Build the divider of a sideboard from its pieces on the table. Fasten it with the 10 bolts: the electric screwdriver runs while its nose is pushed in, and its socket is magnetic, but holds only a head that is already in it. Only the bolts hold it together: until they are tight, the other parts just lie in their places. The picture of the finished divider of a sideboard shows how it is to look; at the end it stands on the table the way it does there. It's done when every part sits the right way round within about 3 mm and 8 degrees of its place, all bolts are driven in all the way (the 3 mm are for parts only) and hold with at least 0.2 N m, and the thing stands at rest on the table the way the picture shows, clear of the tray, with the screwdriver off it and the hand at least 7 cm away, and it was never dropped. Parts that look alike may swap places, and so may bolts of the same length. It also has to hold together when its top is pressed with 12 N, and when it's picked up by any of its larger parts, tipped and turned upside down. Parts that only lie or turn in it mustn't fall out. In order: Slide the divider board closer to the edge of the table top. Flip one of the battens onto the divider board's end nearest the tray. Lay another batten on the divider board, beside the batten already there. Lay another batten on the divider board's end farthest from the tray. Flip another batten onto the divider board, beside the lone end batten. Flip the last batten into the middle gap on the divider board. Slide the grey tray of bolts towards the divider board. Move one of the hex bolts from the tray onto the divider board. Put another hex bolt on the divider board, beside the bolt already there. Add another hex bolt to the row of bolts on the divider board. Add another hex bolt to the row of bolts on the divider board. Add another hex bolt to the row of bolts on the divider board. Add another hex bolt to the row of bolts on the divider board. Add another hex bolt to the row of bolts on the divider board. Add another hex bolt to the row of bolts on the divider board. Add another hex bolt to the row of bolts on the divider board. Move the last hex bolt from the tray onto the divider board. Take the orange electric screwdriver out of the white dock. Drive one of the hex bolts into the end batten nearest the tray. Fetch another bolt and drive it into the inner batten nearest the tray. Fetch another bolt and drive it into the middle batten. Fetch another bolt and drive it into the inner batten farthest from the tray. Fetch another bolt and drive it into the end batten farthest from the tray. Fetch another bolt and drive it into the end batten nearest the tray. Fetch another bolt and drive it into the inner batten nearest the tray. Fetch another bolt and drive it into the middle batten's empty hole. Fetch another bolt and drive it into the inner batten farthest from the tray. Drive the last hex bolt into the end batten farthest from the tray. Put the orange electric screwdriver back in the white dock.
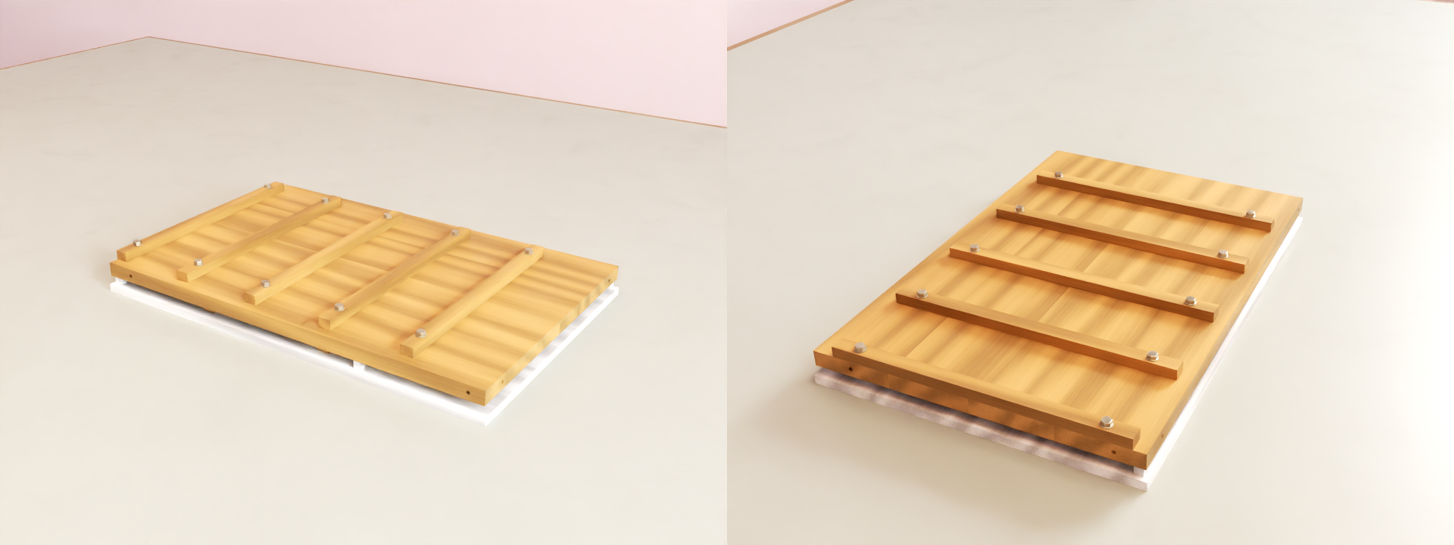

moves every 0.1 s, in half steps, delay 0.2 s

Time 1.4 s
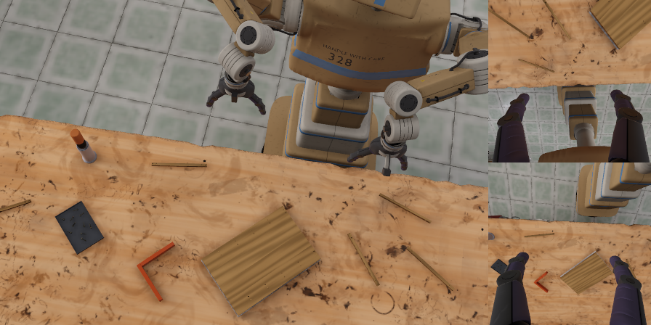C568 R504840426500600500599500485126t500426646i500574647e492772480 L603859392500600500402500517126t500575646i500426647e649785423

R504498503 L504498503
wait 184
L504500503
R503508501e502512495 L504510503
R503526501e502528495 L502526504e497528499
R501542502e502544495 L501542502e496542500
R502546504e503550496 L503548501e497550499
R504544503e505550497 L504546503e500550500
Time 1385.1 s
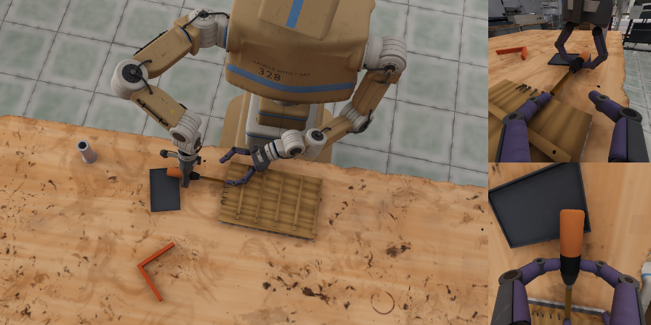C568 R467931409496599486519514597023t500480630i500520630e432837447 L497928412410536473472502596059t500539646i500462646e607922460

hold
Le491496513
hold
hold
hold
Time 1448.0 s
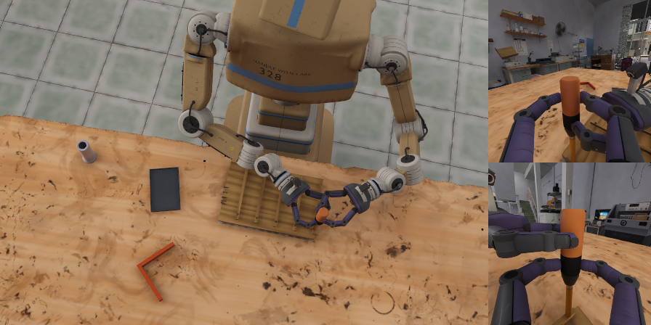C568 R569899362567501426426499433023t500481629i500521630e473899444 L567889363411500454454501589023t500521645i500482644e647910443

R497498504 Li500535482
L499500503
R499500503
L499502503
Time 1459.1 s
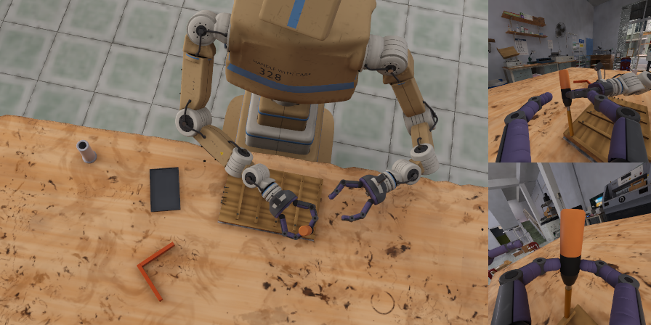C568 R559901354567500426432540439023t500481630i500520630e471900446 L579889370411500454454501589055t500536646i500464647e656909451

R496488502e508504503
R497490499
R498492501
hold
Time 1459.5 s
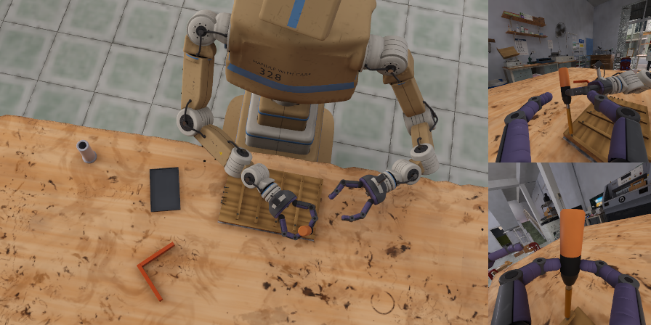C568 R559899354567500426432540439023t500481630i500520630e472901447 L579889370411500454454501589055t500536646i500464647e656909451

hold
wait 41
R498492501 L496498504
R496486500 L489500505t500501500i500499500
R490480498497498504500 L482502509501502497500
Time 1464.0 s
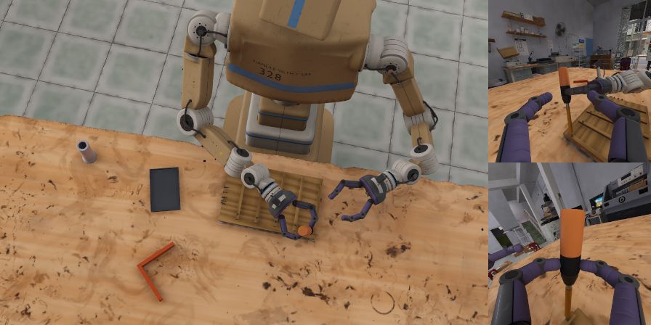C568 R559899354567500426432540438023t500481630i500520630e473901447 L579889370411500454454501589055t500536646i500464647e656909451

R482476500494496510500 L475504513
R475478504485492519500 L468506516500502496500
R469482509478488527500 L464508518502502495500
R463490516472484534500 L463510519502502495500
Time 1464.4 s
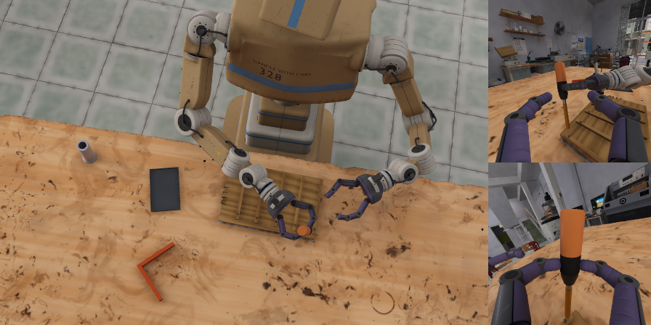C568 R557896353568501427432536437023t500481630i500520630e470900446 L576890371411501455455501589056t500537646i500464647e654910451

R463496521471482539500 L463512519503502496500
R462498522469482540500 L463510519503502496500
R462498522469482540500 L462508517500504496500
R462498522469480540500 L463508516500504496500
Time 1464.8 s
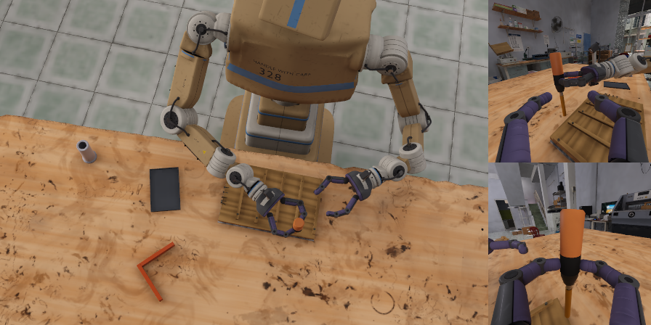C568 R550894356575505434434506426023t500481630i500520630e459894444 L568893374410505456456502590056t500537646i500464647e651912452

R460500523467480541500 L466510517502502495500
R460502523468480539500 L464510518502502495500
R460500523468478539500e459452498 L463508516502502495500i500499500
R458502523468478539500 L463510516503502496500
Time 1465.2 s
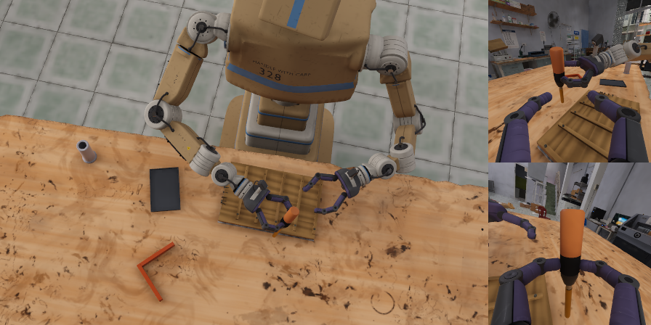C568 R542896361580514442448468420023t500481630i500520630e448886444 L560896378410508458458502591056t500537646i500464647e647914451

R461504524468478539500 L464512518503502496500
R461504524468478539500 L464512518502502495500
R460504523468476539500 L465510515500504496500t500501500
R462502522468476539500 L465512515500504496500
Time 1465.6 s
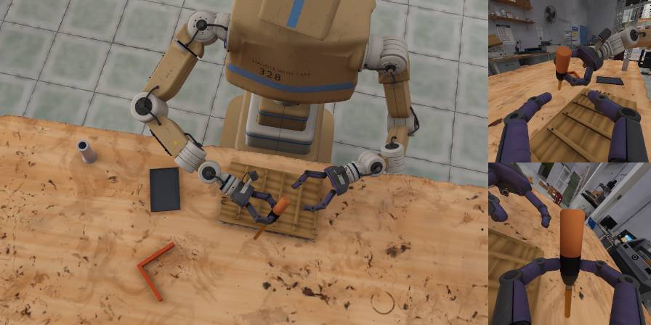C568 R534897366583525450474438426023t500481630i500520630e439877445 L552899381409512460459502591057t500537646i500463647e643915451

R463500521468476539500 L464512518503502496500
R463502519470474538500i500479488 L465508520503502496500
R461504520471474539500e485450501 L464506518502502495500
R460506523470474538500 L465506515502502495500
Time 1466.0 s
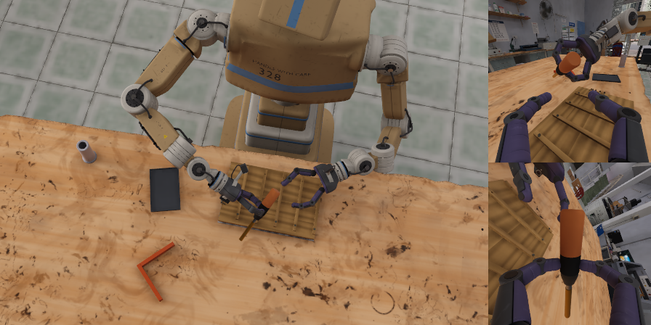C568 R525899370582538457507419442023t500481630i500520630e433868446 L544902384409515462462502592058t500538646i500463647e638917451

R461508524472472537500 L466508517502502495500i500499500
R461508524472470539500 L466510517
R458506523472470539500 L467512514503502496500
R458506523474470538500 L466512517503504496500
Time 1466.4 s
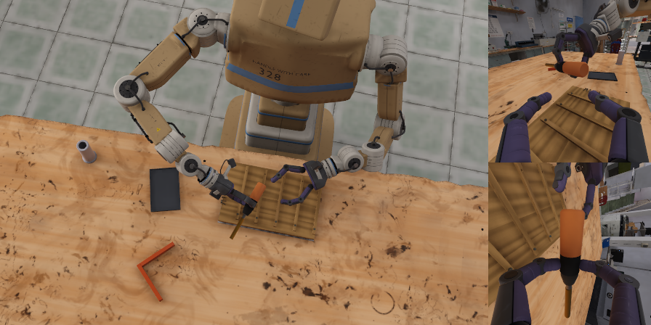C568 R516902375577551463540415467023t500481630i500520630e429859448 L536904388409519463463502593058t500538646i500463647e633918450

R460506523474470538500 L466510517502502495500
R461508524474468538500 L465512515502502495500
R463510525478468536500 L467512514
R461510524479466538500 L466510517501502497500
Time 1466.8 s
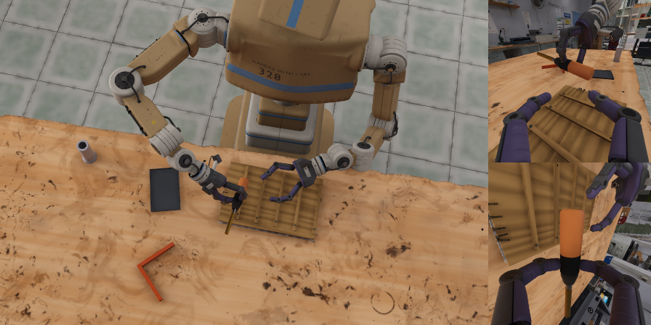C568 R505905380567567468570429500023t500481630i500520630e427849450 L528908391409523465465502594058t500538646i500463647e625919451

R461508524480466537500e501462502 L469510518502502495500
R473504518488478524500 L481506512e481500498
hold
hold
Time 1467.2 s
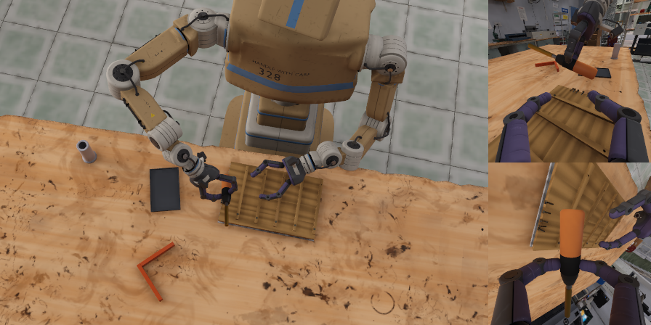C568 R497908385557577471582449526023t500481630i500520630e426844451 L521911394409525467466502594058t500538646i500463647e621920451

R504498503501500502500 L504500503
R503496501
hold
R499496503498500501500 L501496502
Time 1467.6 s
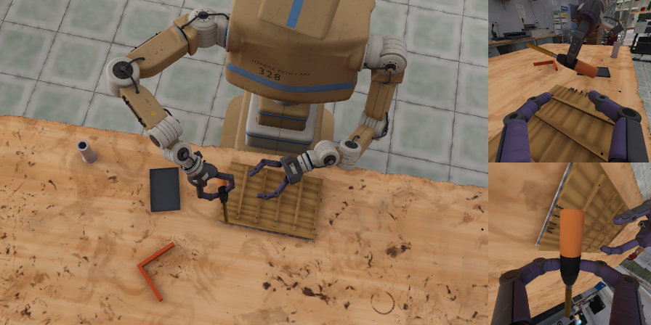C568 R496908386555579472583453529023t500481630i500520630e426842451 L520911395409526467466502594058t500538646i500463647e620920452

R488502511493488513500 L488502508500502500500
R472510521487472527500 L473508514501502497500
R464514527486464534500 L468510516502502495500
R460514527485462537500 L467510514502502495500
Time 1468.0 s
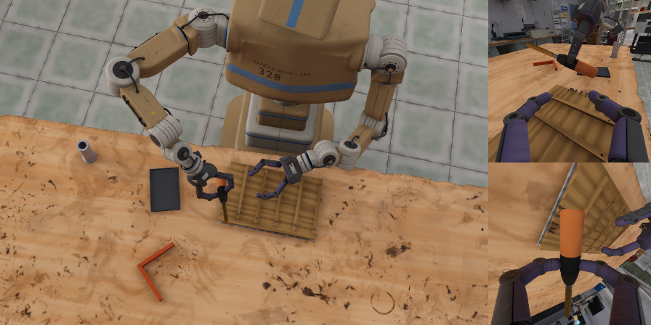C568 R494909386553580472584457534023t500481630i500520630e426841451 L519912395409526468467502594058t500538646i500463647e620920452

R458516528488462538500 L465512515
R455516527489460537500 L466514517501502497500
R454518525491460536500 L467512519503504496500
R453520526494460537500 L466508517502502495500
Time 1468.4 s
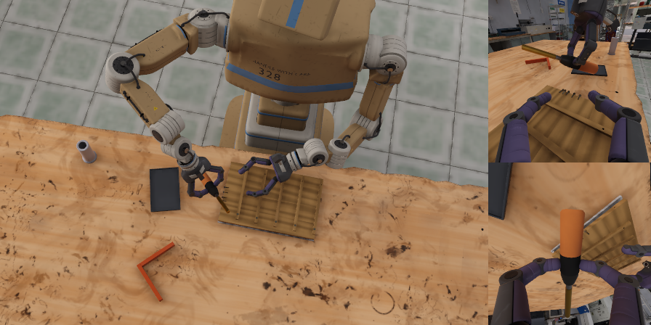C568 R485913392537589476578484560023t500481630i500520630e427837452 L511915398409529469468502595058t500538646i500463647e614920453

R454524528498458537500 L466508517502502495500
R454524528500458536500 L468508516
R453526526501460533500 L470508515501502497500
R454526528503458532500 L469508518502502495500
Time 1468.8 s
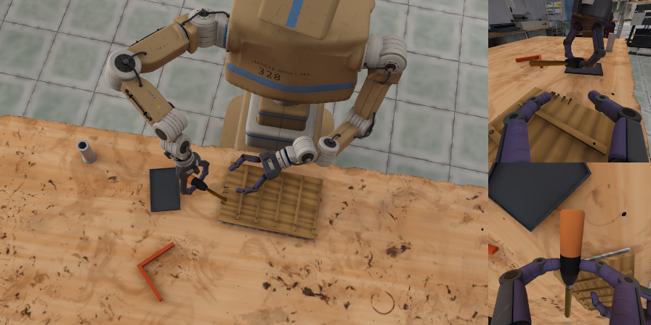C568 R474919397520596480557505582023t500481630i500520630e428833451 L503918402410533472471502596058t500538646i500463647e608920454

R465524524503466528500 L478508514
R477524521503474523500 L484510513
R493522513503484514500t500513492 L493514508
R504518504501492506500 L499512503500500500500
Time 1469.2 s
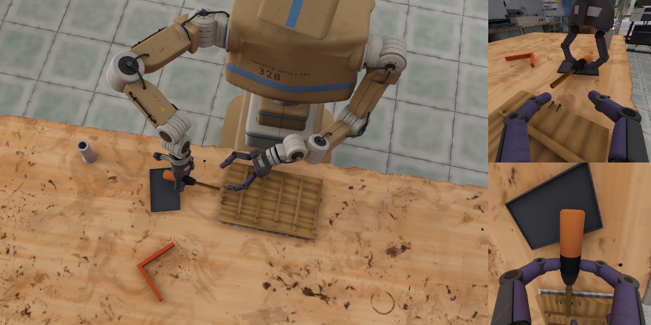C568 R463926403502599485528514595023t500481630i500520630e430833450 L497920405410535473472501596058t500538646i500463647e603919455

R507512501 L501508502
R507506501 L501504502
R505502502500500500500
hold
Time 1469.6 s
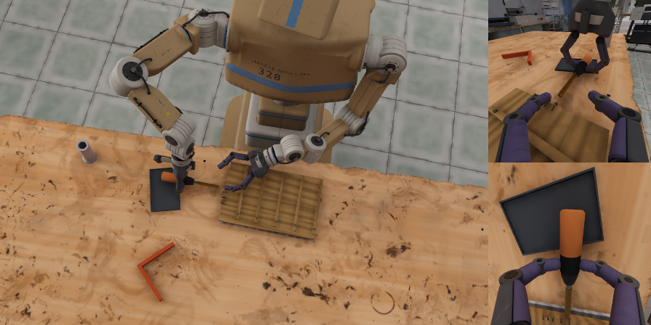C568 R462930404497599486519515597023t500481630i500520630e432835447 L495923406410536473472501596058t500538646i500463647e603919456

hold
R504494503
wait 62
Ri500480489
hold
hold
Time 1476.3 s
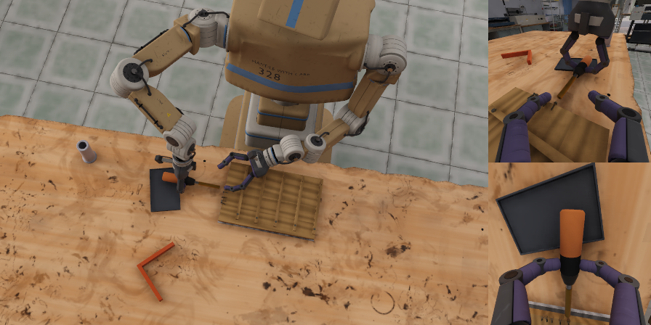C568 R463931404497599486519515597023t500481630i500520630e432835447 L495924406411536473472501596058t500538646i500463647e603919456

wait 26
L501498502
R504494503 L502500504
R507494505 L504502507500502500500
R512492505 L505506511
R513492503 L505510511
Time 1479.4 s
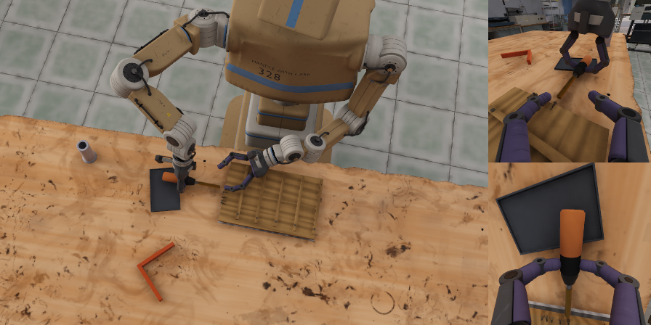C568 R463931404497599486519515597023t500481630i500520630e432835447 L495924406410536473472501596058t500538646i500463647e603919456

R510494502 L504508507
R508496503 L502504504
Re505496497 L501502502
L503500501
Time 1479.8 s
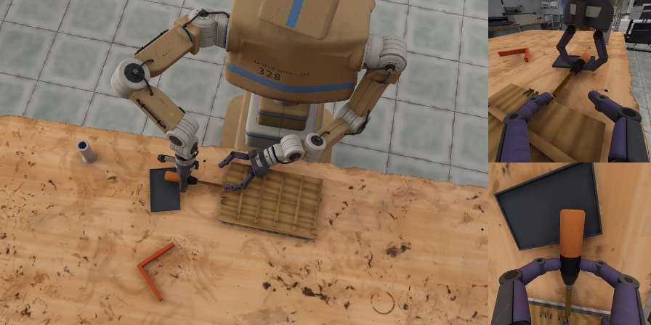C568 R465931405497599486519515597023t500481630i500520630e433835446 L496926408410536474473501596058t500538646i500463647e604920458

R504494503
hold
R503496501
hold
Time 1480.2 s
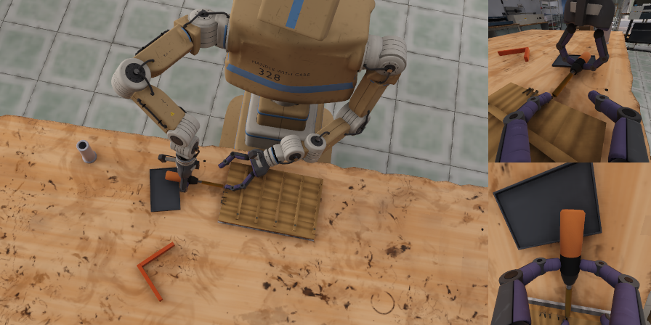C568 R466931405497599486519515597023t500481630i500520630e433834446 L496927408410536474473501596058t500538646i500463647e604921458

hold
hold
L503500501
L503504501
L502506504
